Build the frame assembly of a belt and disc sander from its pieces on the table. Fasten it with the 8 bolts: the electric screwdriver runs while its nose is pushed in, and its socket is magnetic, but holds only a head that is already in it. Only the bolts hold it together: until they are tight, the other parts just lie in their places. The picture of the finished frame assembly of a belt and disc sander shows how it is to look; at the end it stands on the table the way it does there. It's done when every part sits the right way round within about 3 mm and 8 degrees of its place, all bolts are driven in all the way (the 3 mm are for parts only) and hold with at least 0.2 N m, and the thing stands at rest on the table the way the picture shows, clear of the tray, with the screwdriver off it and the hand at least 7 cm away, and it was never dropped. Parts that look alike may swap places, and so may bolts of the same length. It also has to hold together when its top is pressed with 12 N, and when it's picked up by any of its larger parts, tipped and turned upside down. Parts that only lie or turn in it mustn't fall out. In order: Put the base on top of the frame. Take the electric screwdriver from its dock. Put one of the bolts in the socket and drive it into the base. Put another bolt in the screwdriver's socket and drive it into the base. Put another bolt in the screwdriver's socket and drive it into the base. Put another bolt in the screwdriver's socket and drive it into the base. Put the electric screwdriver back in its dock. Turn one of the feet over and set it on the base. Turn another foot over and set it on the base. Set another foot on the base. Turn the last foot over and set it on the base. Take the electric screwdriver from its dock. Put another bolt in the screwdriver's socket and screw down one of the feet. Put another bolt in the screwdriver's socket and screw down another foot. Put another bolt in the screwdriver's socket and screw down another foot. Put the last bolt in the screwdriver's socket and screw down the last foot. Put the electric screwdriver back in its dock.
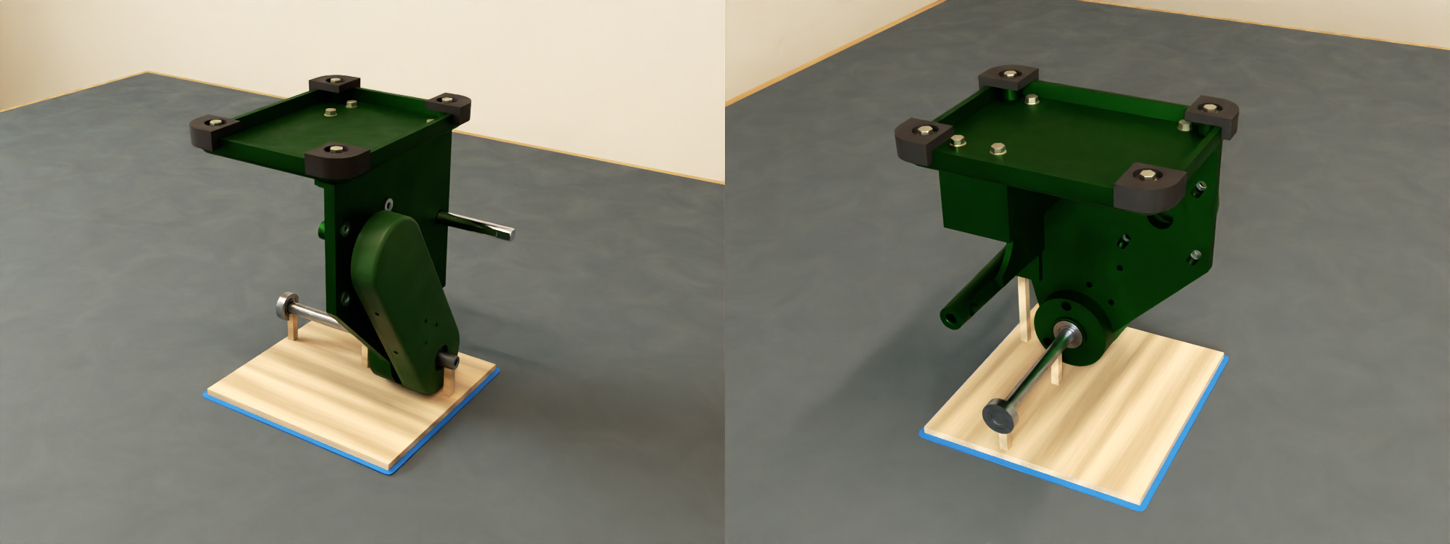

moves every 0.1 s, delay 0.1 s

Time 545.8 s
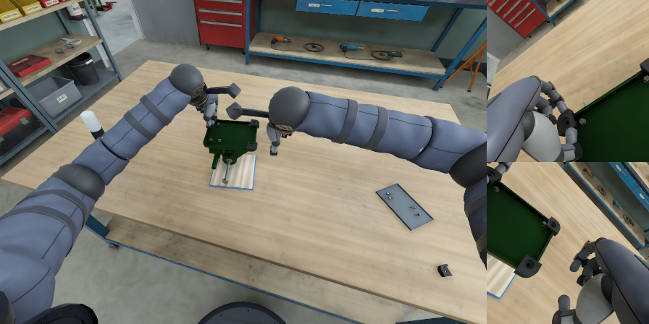C550 R520604355502600501512499599022t516521607i517572608m507543574r490540566l479539560e592561303 L475609386500600500489500401012t518473607i518435608m506456566r490458558l478459553e416589311 E507550

hold
L501500499
hold
hold
hold
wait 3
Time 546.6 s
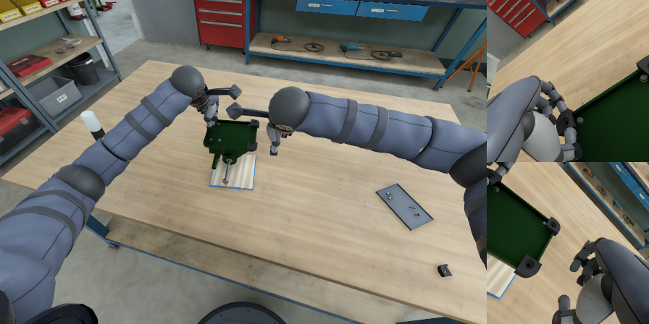C550 R520604355502600501512499599022t516521607i517572608m507543574r490540566l479539560e592561303 L475610385500600500489500401012t517473606i518435608m506456566r490458558l478459553e416590311 E507550

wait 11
Lt501499500
hold
hold
hold
Lt500498499
hold
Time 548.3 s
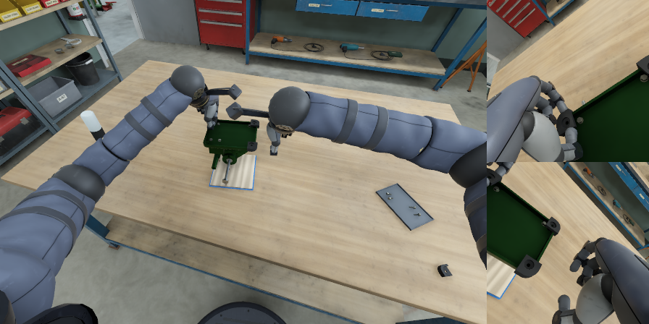C550 R520604355502600501512499599022t516521607i517572608m507543574r490540566l479539560e592561303 L475610385500600500489500401012t518473607i518435608m506456566r490458558l478459553e416590310 E507550

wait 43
Lt499498498
hold
hold
hold
hold
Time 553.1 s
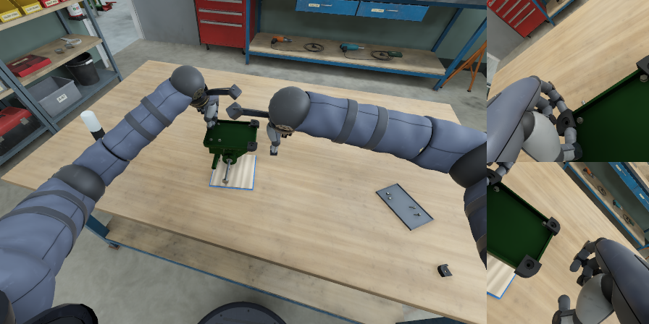C550 R520604355502600501512499599022t516521607i517572608m507543574r490540566l479539560e592561303 L475610385500600500489500401012t517473606i518435608m506456566r490458558l478459553e416590310 E507550

hold
hold
hold
Lt500499499
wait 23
Lt501499500
hold
hold
Lt500498499
hold
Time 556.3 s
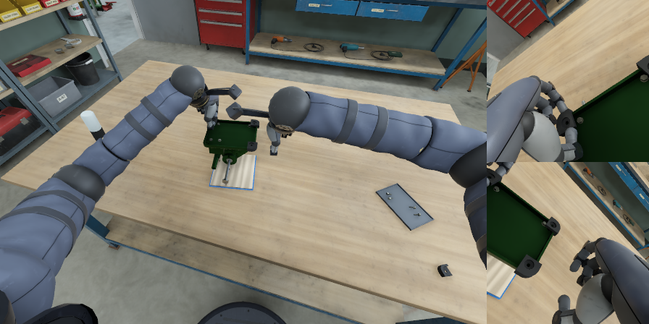C550 R520604355502600501512499599022t516521607i517572608m507543574r490540566l479539560e592561303 L475610385500600500489500401013t518473607i518435608m506456566r490458558l478459553e416590310 E507550

Lt500499499i500503499
Lt501500500i500501500
Lt500502500i500499500
Lt500503501i500497500
Lt499504500i500496499
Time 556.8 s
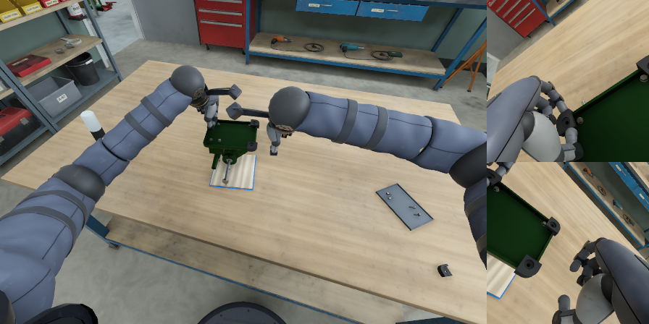C550 R520604355502600501512499599022t516521607i517572608m507543574r490540566l479539560e592561303 L475610385500600500489500401014t518474607i517434608m506456566r490458558l478459553e416590311 E507550

Lt499506500i499493499m500500502r500500502l500501501
Lt499503499i499495499m500500505r500502503
Lm500500506r501502504l500500502
L500499500m500500506r501502503l501502503
L500496500r500500502l501502503
